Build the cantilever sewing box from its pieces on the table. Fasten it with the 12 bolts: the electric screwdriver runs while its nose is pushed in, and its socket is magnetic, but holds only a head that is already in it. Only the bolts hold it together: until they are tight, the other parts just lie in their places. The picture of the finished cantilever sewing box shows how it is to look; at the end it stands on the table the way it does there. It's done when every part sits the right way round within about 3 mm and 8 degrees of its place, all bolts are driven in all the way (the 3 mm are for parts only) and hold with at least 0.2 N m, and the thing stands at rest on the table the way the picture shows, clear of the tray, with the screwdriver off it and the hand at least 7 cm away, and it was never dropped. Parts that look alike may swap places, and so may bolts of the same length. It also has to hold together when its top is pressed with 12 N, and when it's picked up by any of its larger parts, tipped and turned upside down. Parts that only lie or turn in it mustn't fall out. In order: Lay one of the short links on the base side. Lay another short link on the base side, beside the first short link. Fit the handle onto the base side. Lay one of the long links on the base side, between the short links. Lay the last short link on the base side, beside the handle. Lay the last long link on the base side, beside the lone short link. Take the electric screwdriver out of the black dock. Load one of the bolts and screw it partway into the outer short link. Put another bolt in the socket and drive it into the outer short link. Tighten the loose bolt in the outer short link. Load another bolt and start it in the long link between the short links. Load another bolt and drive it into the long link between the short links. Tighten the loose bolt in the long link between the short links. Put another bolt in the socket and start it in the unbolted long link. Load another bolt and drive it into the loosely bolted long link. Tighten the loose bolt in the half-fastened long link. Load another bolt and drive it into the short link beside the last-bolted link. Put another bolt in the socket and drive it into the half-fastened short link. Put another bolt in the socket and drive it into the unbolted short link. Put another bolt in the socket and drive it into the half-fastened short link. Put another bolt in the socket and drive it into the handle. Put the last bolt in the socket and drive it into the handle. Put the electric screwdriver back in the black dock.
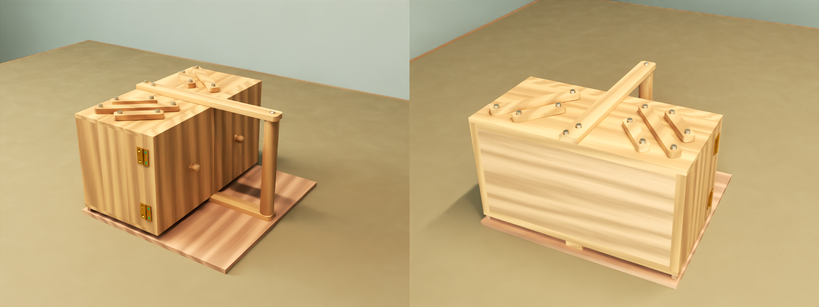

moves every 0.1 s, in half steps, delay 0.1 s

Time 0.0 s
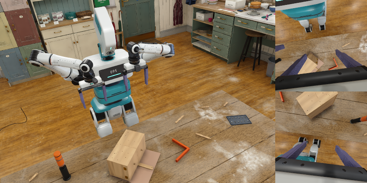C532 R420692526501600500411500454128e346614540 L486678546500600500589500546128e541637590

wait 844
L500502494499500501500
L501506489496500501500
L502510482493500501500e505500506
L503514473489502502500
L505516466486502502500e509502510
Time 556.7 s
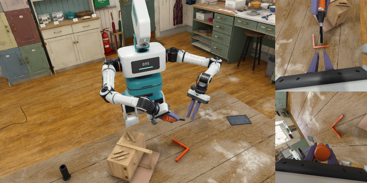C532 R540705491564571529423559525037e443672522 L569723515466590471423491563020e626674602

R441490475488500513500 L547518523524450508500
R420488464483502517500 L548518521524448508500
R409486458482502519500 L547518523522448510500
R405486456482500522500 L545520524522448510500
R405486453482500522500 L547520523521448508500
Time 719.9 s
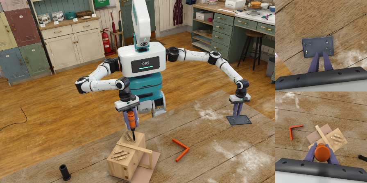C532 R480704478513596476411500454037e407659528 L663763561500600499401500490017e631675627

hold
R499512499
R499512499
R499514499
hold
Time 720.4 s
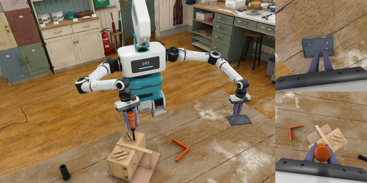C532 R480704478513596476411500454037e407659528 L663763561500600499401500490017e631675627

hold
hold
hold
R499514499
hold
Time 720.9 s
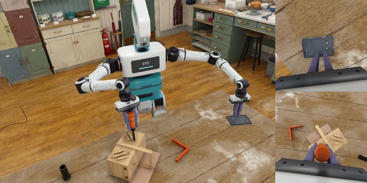C532 R480704478513596476411500454037e407659528 L663763561500600499401500490017e631675627

hold
hold
hold
Re501522499
hold
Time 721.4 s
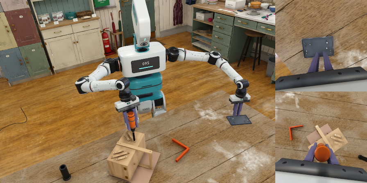C532 R480704478513596476411500454037e407661528 L663764561500600499401500490017e631675627

hold
hold
R499514499
hold
hold
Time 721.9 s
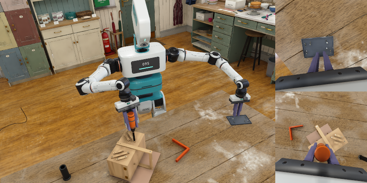C532 R480705478513596476411500454037e407662528 L663763561500600499401500490017e631675627

hold
hold
hold
hold
hold
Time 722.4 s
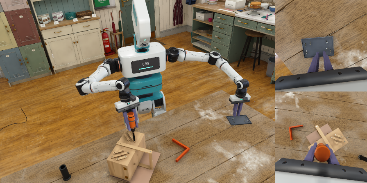C532 R480705478513596476411500454037e407662528 L663763561500600499401500490017e631675627

hold
R500514500
hold
hold
R499512499
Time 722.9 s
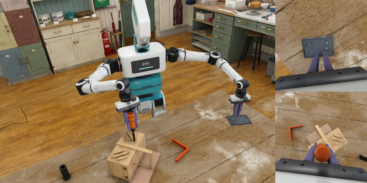C532 R480705478513596476411500454037e407662528 L663763561500600499401500490017e631675627

R499514499
hold
hold
hold
hold
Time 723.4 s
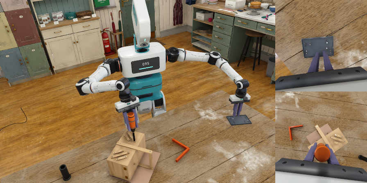C532 R480705478513596476411500454037e407662528 L663763561500600499401500490017e631675627

R499514499
hold
hold
hold
R500514500
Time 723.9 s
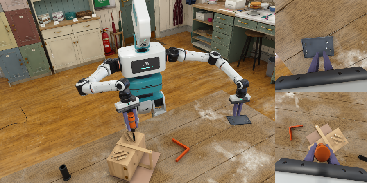C532 R480705478513596476411500454037e407662528 L663763561500600499401500490017e631675627

hold
hold
hold
hold
hold
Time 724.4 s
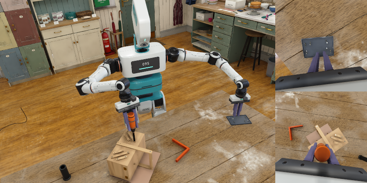C532 R480705478513596476411500454037e407662528 L663763561500600499401500490017e631675627

hold
hold
hold
hold
hold
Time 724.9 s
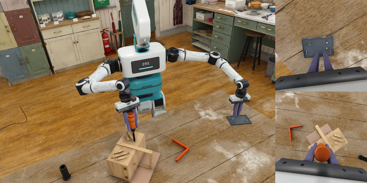C532 R480705478513596476411500454037e407662528 L663763561500600499401500490017e631675627

hold
hold
hold
hold
L499500499501502499500
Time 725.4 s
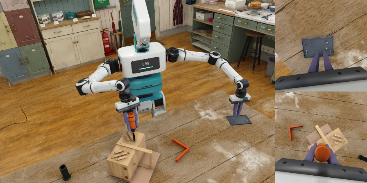C532 R480705478513596476411500454037e407662528 L663763561500600499401500490017e631675627

L497500497501512499500
L493502495500524500500
L490502495500538500500
L488502495501548501500
L486504494501550501500
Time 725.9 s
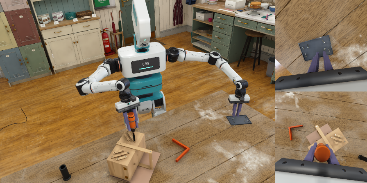C532 R480705478513596476411500454037e407662528 L661764561500600500401500517017e631675627

L486504494500548500500
L489502494500542500500
L493502495500532500500
L493502495500522500500
L495500497500514500500
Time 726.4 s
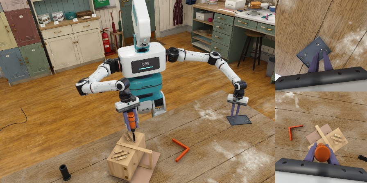C532 R480705478513596476411500454037e407662528 L658764559500600500414500550017e631676627

hold
L500500497500502500500
hold
hold
L500500500
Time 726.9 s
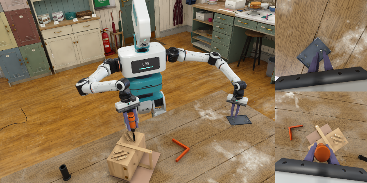C532 R480705478513596476411500454037e407662528 L657764559500600500415500553017e631676627

hold
hold
hold
hold
hold
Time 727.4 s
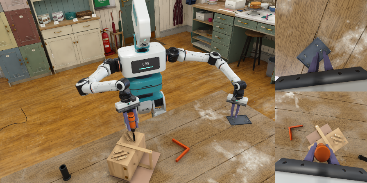C532 R480705478513596476411500454037e407662528 L657764559500600500415500553017e631676627

hold
hold
hold
hold
hold
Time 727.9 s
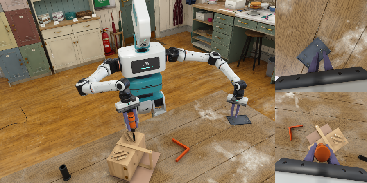C532 R480705478513596476411500454037e407662528 L657764559500600500415500553017e631676627

hold
hold
hold
hold
hold
